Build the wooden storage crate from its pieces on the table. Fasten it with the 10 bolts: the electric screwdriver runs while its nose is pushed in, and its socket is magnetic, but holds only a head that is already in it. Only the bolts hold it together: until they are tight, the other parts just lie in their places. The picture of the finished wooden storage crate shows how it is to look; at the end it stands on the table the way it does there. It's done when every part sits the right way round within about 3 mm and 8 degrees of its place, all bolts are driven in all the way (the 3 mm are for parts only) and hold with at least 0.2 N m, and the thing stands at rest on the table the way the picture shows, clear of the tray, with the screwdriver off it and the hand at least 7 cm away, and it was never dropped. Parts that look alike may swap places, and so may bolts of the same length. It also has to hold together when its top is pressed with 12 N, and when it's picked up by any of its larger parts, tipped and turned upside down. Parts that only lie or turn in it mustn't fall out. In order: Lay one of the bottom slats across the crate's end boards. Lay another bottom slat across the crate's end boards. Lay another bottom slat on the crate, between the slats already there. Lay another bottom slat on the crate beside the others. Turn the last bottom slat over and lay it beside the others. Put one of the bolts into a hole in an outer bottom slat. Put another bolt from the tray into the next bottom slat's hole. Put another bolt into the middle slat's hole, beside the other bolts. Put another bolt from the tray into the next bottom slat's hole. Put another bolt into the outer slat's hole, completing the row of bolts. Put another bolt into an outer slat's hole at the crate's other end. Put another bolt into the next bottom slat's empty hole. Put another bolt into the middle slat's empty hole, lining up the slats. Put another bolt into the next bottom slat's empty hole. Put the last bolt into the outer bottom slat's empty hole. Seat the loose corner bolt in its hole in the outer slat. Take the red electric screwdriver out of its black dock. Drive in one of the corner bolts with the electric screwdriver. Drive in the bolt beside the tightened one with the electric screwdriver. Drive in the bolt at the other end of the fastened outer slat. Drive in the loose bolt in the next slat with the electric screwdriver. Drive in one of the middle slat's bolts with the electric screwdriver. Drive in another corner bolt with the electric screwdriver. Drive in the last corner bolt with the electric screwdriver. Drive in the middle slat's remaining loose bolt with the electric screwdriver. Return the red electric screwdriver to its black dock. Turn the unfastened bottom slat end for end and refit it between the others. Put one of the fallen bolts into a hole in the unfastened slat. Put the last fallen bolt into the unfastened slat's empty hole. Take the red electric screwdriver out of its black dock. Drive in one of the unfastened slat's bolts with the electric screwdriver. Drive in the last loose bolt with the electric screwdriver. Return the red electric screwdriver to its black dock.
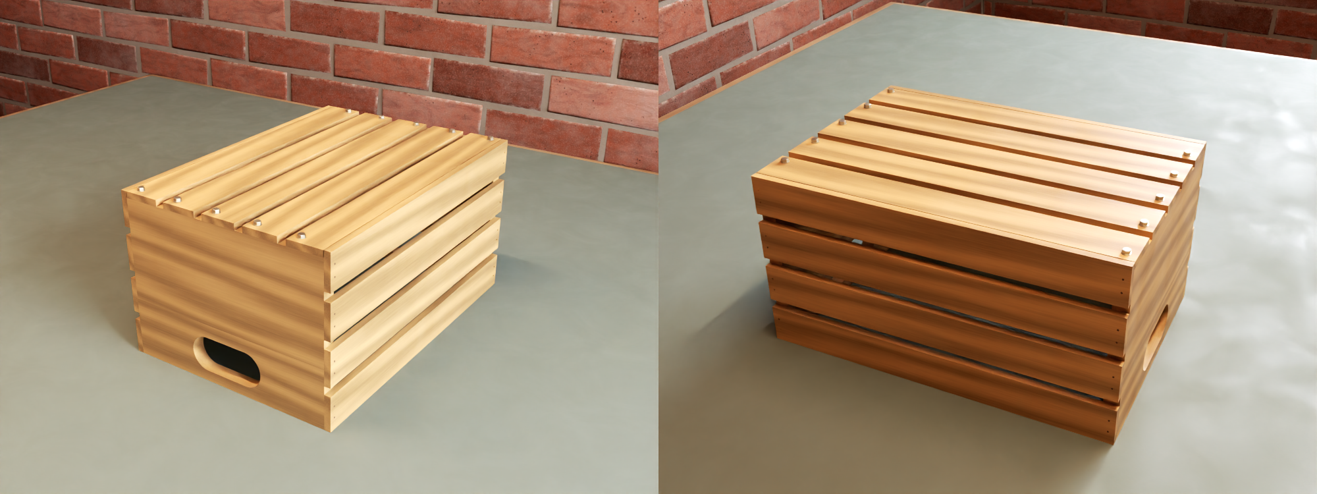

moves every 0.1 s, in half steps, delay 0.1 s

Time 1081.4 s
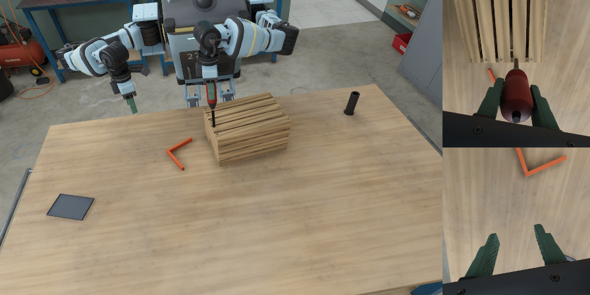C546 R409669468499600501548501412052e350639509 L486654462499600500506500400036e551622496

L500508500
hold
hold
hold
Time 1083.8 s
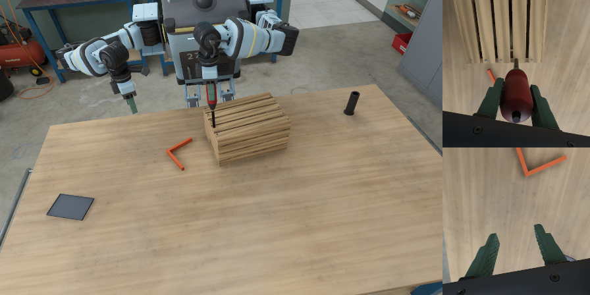C546 R409669468499600501548501412052e350639509 L486655462499600500506500400036e551623496

hold
hold
hold
hold
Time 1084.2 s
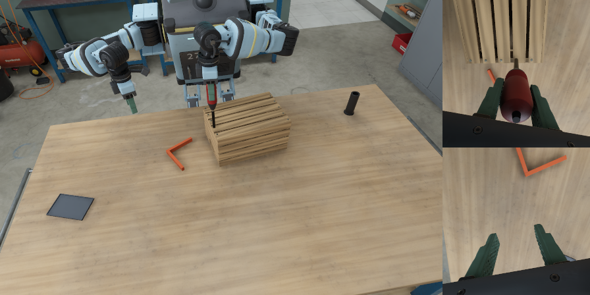C546 R409669468499600501548501412052e350639509 L486655462499600500506500400036e551623496

hold
hold
L500508500
hold
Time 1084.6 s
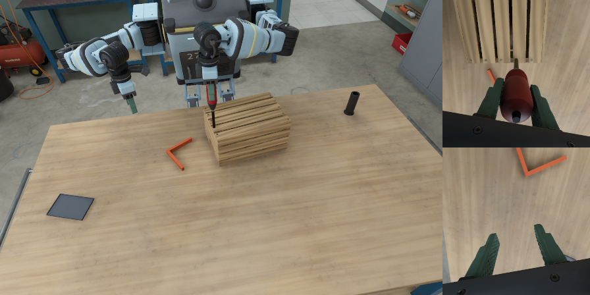C546 R409669468499600501548501412052e350639509 L486655462499600500506500400036e551623496

hold
hold
hold
hold
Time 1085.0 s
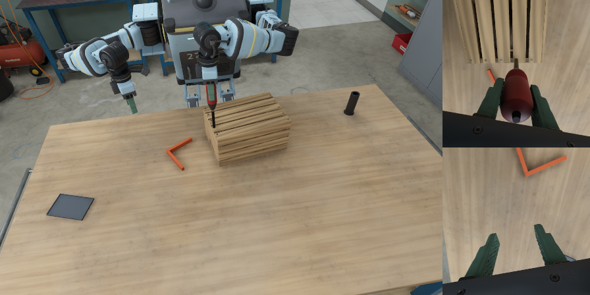C546 R409669468499600501548501412052e350639509 L486655462499600500506500400036e551623496

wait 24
L502504500
L502486500e500480504
L506464501e501456510
Re500500500 L523440507e516432520
L546428513e538416532
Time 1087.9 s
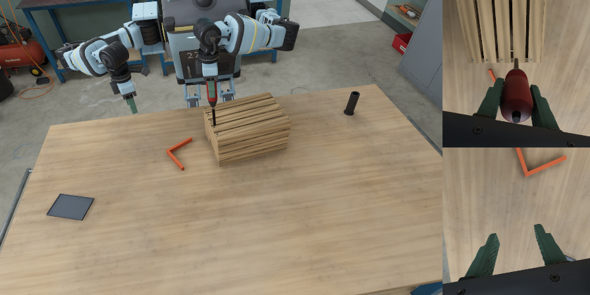C546 R409668468500600501548501412052e350638510 L487650462500600501506501400036e551619497

L573454522e565432541
L590468526e584440549
L598494529e592474544
L598494527
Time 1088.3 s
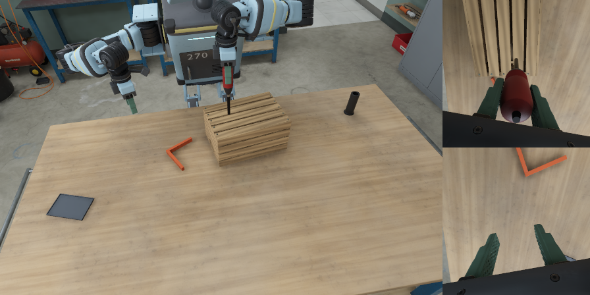C546 R409669468499600501548501412052e350640509 L504641467499600500506500400036e565604506

L598498527
L598498527
L598496527e575498554
L598496527e570488562
